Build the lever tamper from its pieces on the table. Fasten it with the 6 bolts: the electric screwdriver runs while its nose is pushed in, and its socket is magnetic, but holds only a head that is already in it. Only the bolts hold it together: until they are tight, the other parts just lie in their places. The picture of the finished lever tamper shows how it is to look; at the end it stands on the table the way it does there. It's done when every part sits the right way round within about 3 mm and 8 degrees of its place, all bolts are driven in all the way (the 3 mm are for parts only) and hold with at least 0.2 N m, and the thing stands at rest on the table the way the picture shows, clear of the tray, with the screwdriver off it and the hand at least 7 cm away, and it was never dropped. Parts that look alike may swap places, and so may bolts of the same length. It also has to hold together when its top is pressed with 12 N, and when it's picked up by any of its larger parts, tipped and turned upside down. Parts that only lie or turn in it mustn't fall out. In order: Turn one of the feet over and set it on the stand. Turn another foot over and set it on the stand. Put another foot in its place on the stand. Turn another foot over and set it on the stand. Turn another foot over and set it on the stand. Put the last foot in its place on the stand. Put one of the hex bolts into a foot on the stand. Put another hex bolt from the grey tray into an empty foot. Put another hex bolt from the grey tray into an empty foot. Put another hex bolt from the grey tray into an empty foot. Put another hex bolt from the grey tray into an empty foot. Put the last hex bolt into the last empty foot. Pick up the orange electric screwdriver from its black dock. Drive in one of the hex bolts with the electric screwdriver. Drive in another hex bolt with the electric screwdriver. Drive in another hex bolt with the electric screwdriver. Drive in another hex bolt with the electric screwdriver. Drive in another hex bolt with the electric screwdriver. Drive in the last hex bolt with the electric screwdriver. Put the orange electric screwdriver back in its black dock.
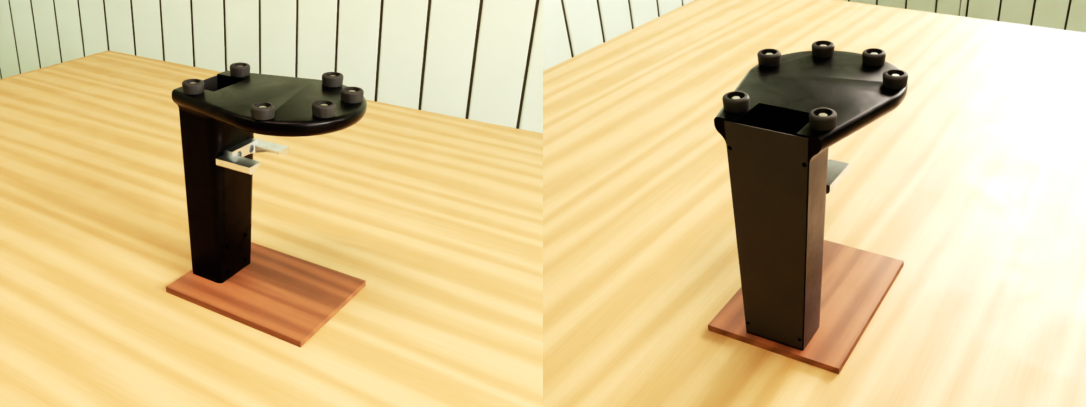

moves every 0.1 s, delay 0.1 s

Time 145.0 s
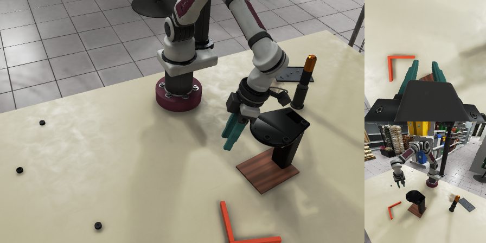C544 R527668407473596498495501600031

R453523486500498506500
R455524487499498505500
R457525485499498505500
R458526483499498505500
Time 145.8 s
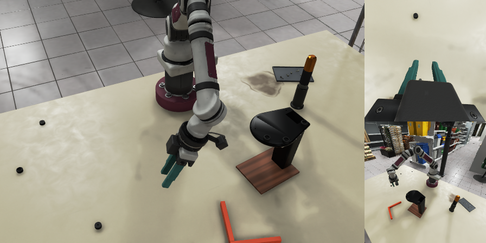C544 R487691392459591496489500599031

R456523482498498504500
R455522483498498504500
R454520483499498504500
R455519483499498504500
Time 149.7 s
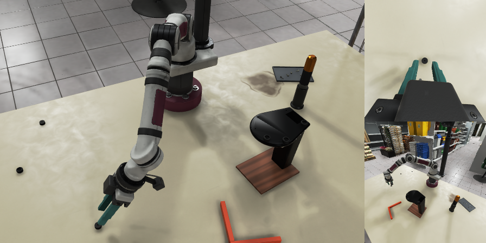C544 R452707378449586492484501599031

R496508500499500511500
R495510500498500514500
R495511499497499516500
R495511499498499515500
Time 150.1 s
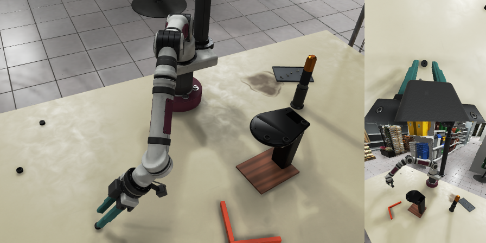C544 R450711378435576489484500599031

R496510498498499512500
R497508499498500508500
R498506499
R499505499500500501500
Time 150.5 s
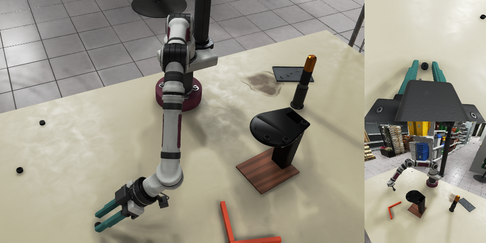C544 R448715378425564487484501599031

R499504500
R500503501
R500503500
R500503500
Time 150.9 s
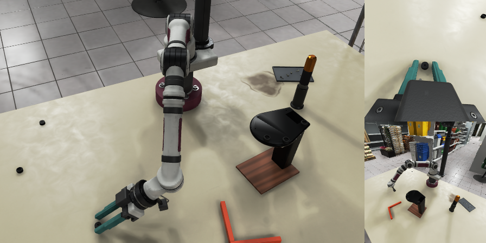C544 R448717378424564487484501599031

hold
hold
R500500500500500500483
hold
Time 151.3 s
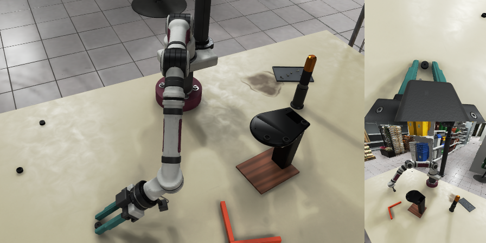C544 R448717378424564487484501599031

hold
R500500499
hold
hold
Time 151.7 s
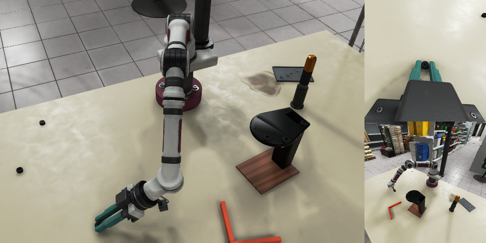C544 R448717378424564487484501599018

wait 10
R500497500
R501492500
R506488501500500497500
R514488503502499491500
R524489505503499484500
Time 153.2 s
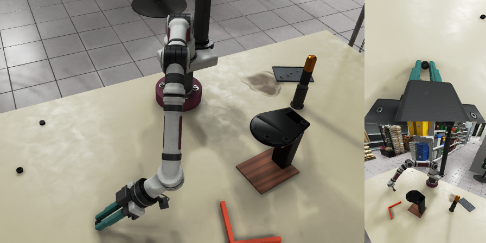C544 R450713378427567487483501599018

R533489507504499477500
R539490510505499473500
R542492511506499471500
R543495513506499470500
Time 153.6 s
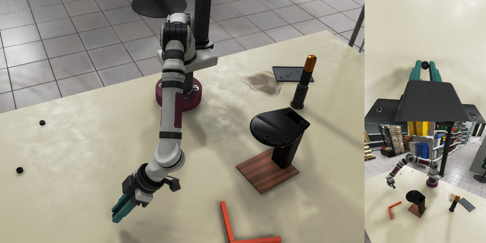C544 R465709382453587490481501598018

R542497514506498470500
R542498515506498470500
R541500516506498470500
R540502516506498469500
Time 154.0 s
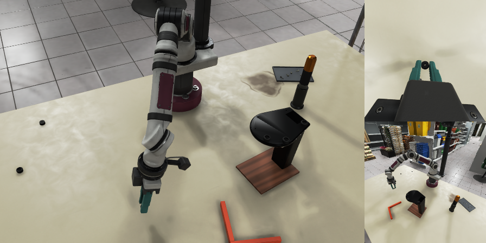C544 R483708388493600498479500598018

R539505516507498469500
R539507516507498470500
R538509516507498471500
R534509515506499473500
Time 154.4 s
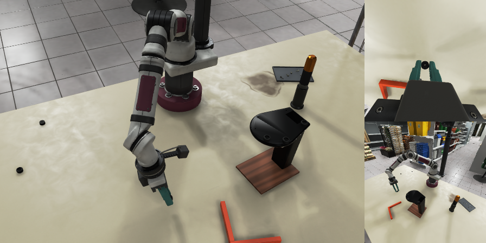C544 R499710395534594509476500597018

R529509513505499476500
R521509509504499482500
R512510505503500489500
R505510503
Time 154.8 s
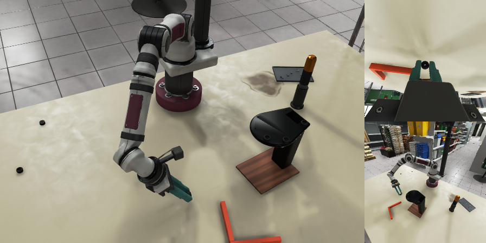C544 R510714400560578516474500596018

R501507501500500499500
R500504500
R499503499
hold
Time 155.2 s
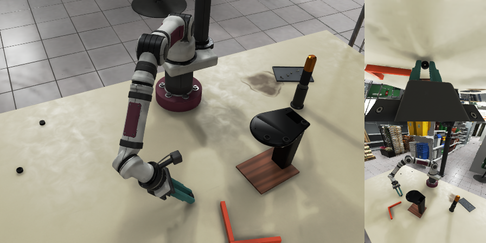C544 R510717401562577517474500597018

R500501500
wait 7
R500501500500500500514
hold
R500501500500500500508
hold
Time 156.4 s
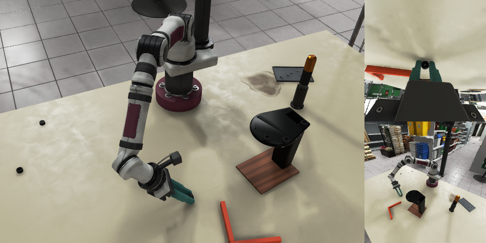C544 R510717401562577517474500597029

hold
hold
hold
R500500500499500503500
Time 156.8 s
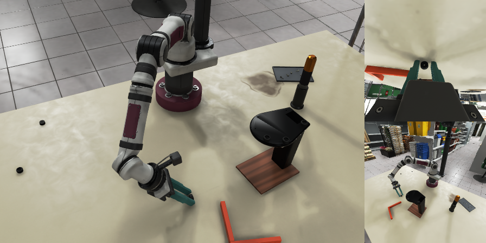C544 R510717401562577517474500597026

R500499500498500507500
R501499500497500511500
R501500501497500514500
R500501501496500517500
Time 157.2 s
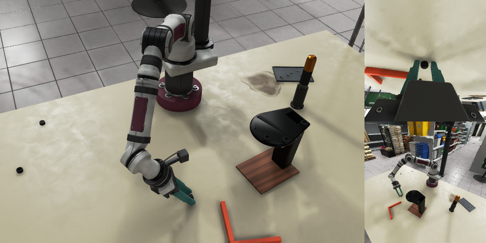C544 R511717401550586513474500597026

R500501501496500517500
R501500501496500517500
R501500500496499517500
R501501500496499517500
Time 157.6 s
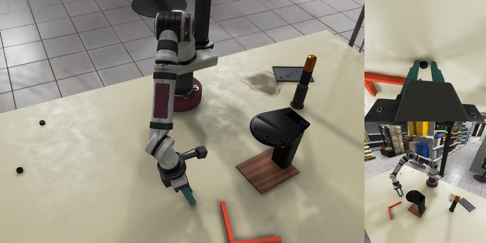C544 R511718401526596507474500596026

R501501501496500517500
R501501501496500517500
R501500500495500517500
R501500500495500517500
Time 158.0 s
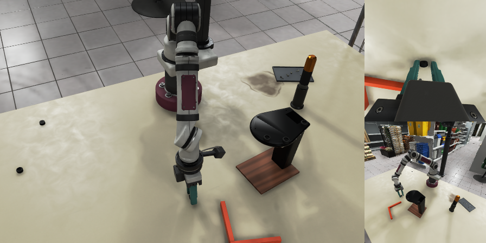C544 R511718401504600501474500596026

R501500500496500517500
R501500500496500517500
R501499500496500517500
R501499500496500514500
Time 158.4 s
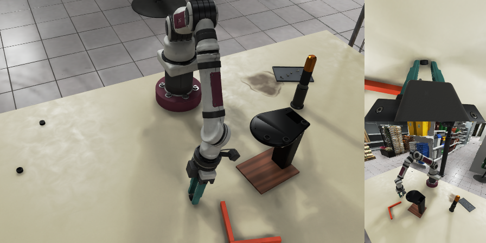C544 R512718401476597493473500596026

R500499499497500510500
R500500499499500506500
R500500500
hold
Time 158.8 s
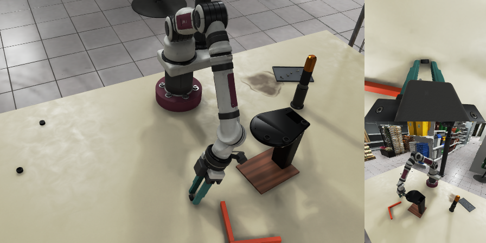C544 R512718401467594491473500596026

hold
R500500500
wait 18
R500500500500500500488
hold
hold
hold
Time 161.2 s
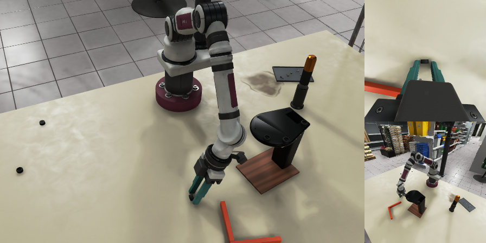C544 R512718401467594491473500596018

hold
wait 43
R500497500
R500491501
R503485503501500496500
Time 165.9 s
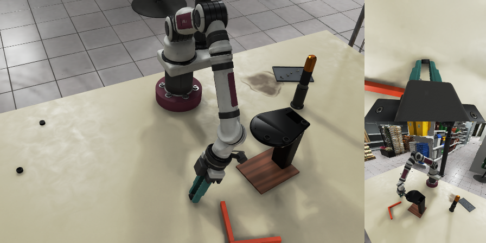C544 R512716401467594490473500596018

R507482506502500491500
R510477511504501486500
R514472517506500481500
R518466520507500476500
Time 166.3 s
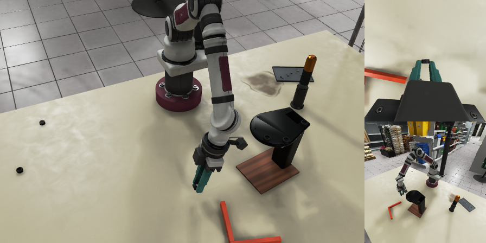C544 R516706406486599495473501596018

R521462521508500473500
R522461522509500471500
R522461522509500471500
R522462522508500471500
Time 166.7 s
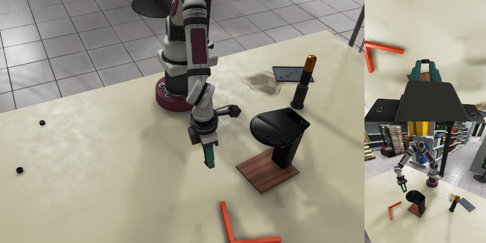C544 R525689416526596506474501596018

R522463522508499471500
R522463521508499471500
R523463521509499471500
R526463522509499471500
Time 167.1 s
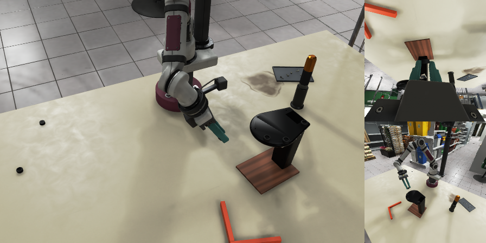C544 R534674425562577517473501596018

R529465522508499470500
R533470521508499473500
R538476520507499476500
R540486516505499484500
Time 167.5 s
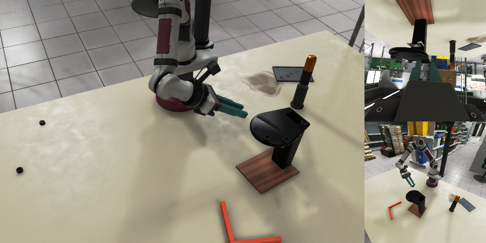C544 R548661435585546525472500596018

R537498510
R529504505500500499500
R519505502500500502500
R511503500
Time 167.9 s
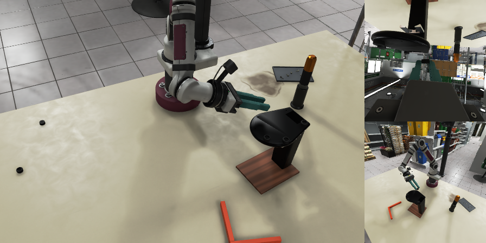C544 R560661437587541526471500596018

hold
hold
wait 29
R501500500
R505500502
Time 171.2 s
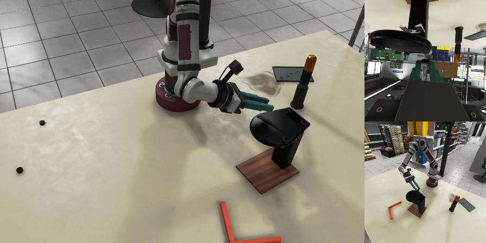C544 R562661437587542526471500596018

R511501503
R519501505
R526501507
R527502509
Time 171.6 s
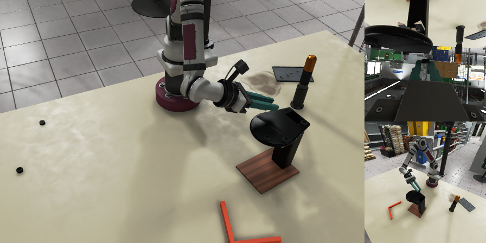C544 R568662439587543526471499596018

R525504508
R516507505
R507510502
R502508501
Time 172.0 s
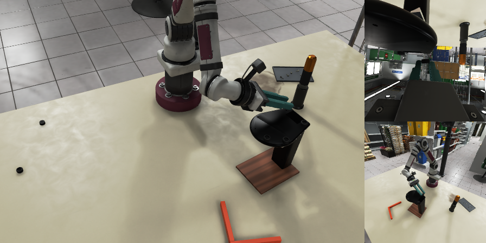C544 R577664442587542526471500596018

R500506501
R500503500
R500502500
R500502500
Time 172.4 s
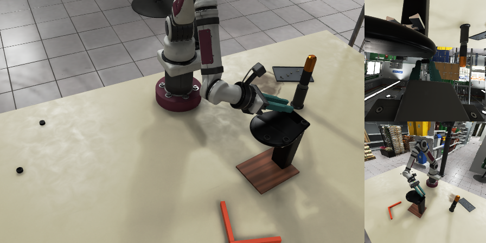C544 R577666442587542526471500596018

R500502500
R500502500
R500503500499500500515
hold
